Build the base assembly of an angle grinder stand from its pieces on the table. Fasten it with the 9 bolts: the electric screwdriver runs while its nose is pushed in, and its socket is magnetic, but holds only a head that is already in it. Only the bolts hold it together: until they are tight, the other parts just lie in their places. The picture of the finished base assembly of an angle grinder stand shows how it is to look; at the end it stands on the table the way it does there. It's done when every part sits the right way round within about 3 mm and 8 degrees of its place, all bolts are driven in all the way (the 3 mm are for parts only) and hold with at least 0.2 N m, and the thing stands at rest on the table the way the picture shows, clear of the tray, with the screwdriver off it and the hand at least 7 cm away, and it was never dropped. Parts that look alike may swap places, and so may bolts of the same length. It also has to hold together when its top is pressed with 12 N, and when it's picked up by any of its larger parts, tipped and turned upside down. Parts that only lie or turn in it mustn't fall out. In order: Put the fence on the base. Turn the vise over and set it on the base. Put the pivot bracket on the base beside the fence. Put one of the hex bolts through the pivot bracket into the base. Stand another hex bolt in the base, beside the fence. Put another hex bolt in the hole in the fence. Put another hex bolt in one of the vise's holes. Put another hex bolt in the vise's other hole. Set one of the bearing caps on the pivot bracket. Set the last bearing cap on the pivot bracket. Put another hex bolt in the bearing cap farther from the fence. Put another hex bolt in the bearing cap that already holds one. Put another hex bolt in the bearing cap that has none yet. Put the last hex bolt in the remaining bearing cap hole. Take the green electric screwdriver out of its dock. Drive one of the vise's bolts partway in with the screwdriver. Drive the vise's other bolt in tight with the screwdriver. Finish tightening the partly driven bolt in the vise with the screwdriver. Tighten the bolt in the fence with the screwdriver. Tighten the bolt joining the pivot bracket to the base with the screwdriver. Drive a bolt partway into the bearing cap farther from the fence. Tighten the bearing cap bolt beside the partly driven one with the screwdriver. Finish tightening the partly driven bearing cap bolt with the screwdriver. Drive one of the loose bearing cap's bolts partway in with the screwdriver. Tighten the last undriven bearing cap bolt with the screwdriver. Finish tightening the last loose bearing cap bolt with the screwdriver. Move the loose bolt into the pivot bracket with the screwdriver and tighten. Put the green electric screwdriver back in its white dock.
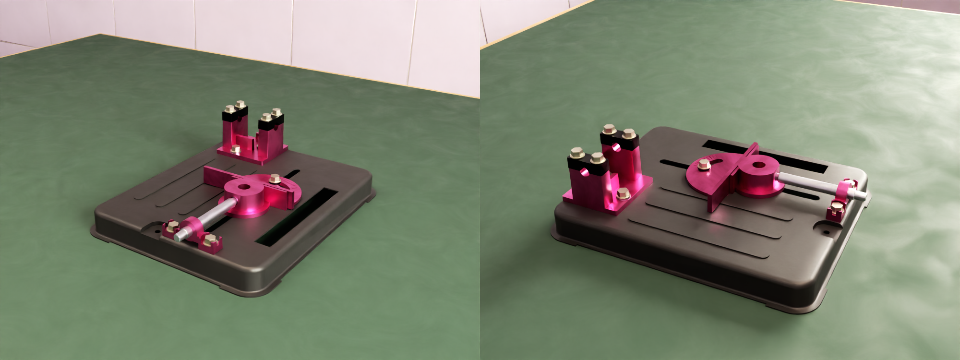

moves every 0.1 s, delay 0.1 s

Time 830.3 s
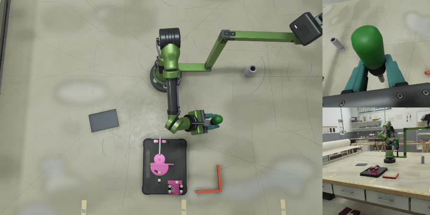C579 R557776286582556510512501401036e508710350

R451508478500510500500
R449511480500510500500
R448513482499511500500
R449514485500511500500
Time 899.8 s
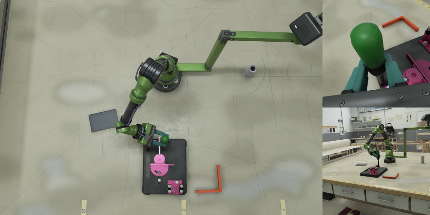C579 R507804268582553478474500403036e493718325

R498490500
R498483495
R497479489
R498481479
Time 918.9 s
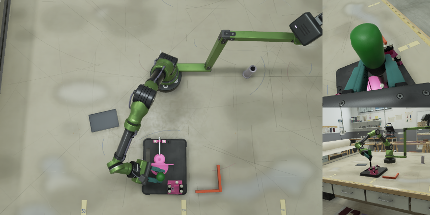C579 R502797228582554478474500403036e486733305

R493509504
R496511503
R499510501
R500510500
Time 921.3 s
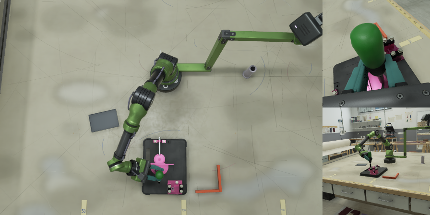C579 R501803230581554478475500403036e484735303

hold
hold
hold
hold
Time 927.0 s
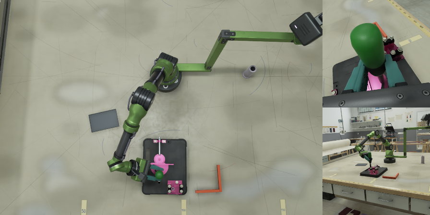C579 R501804230581554478474500403036e484735303

hold
hold
hold
hold
hold
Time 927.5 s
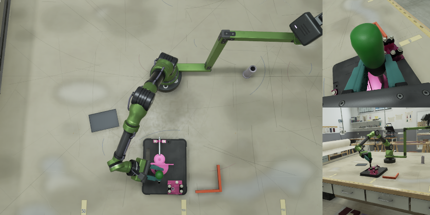C579 R501804230581554478474500403036e484735303

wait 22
R499506501
R499504501
R499501500
R499496500
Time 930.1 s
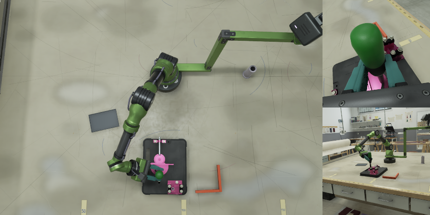C579 R501804230581554478474500403036e484735303

R500491500
R502484499
R507478496
R516479492500500499500
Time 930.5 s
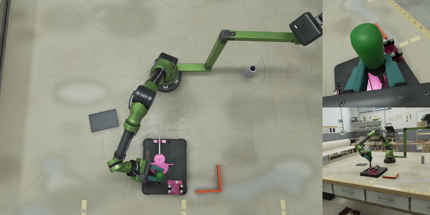C579 R501800229580556479474500403036e485733304

R523482487
R530486483499500499500
R533491481499500498500
R530498483
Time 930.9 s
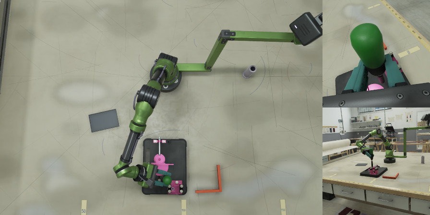C579 R511793224581555479474500403036e490732304

R523503487
R514504492
R507503496
R502502499
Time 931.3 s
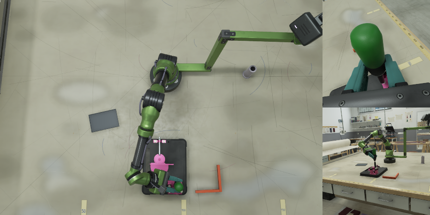C579 R522793218581554478474500403036e494735300

hold
hold
hold
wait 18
R500501499
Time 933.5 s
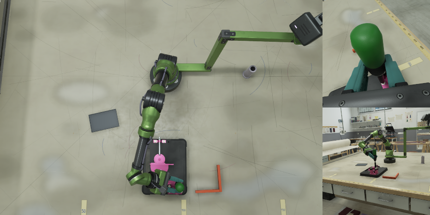C579 R522794218581554478474500403036e494735300

R501505499
R502509499
R501511500
R500511500
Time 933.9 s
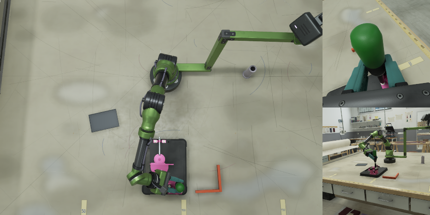C579 R523798218581554478475500403036e494736299

R500510500
R500510500
R500510500
R499511501
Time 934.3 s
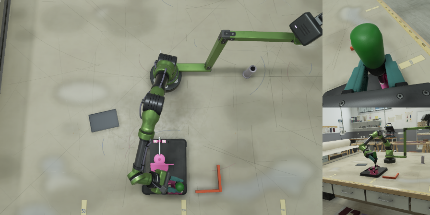C579 R523801218582553478474500403036e494737298

R500509501
hold
hold
R502508502
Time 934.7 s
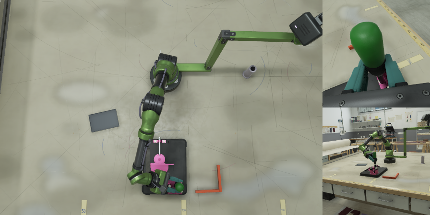C579 R522801217581554478474499403036e494737298

R501507501
R501507501
hold
R499507500500501502500
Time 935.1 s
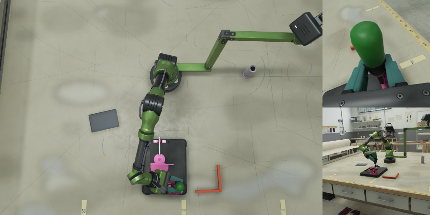C579 R523801218583552479475501403036e493738298

R498508500
hold
hold
R499508502501500503500
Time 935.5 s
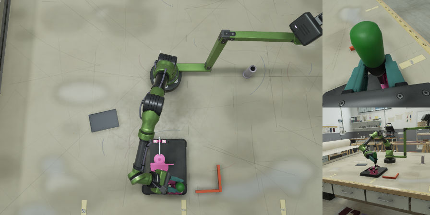C579 R523802217582553478474500403036e494737298

hold
R499505501501500503500
R498506501501500503500
R498507501
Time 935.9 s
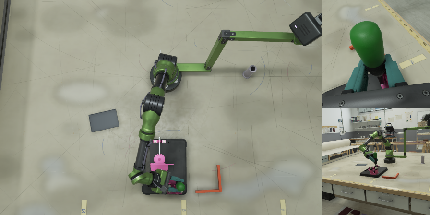C579 R523803218581554478474500403036e494737298

hold
R498507501
hold
hold
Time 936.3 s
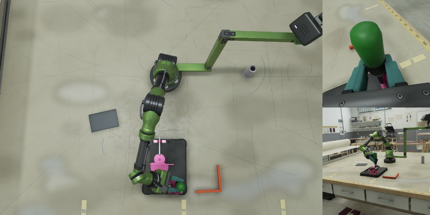C579 R523803218581554478474500403036e494738298

hold
hold
Re496500501
hold
